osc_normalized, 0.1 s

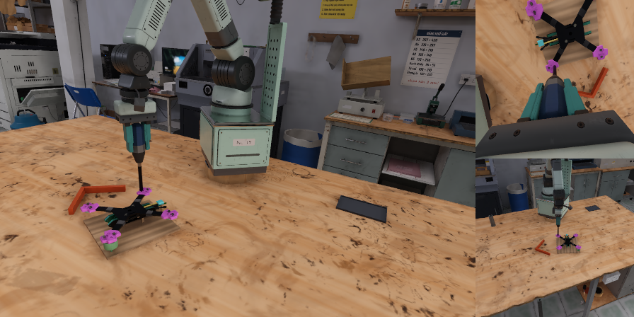R 323 188 953, 0 -1 -100, 94 34 -1, 34. Camera 286 953 1220, -29 -88 -37, -96 29 7

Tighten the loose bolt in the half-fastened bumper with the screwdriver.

[0.000, 0.000, 0.000, 0.000, 0.000, 0.000, 0.49]
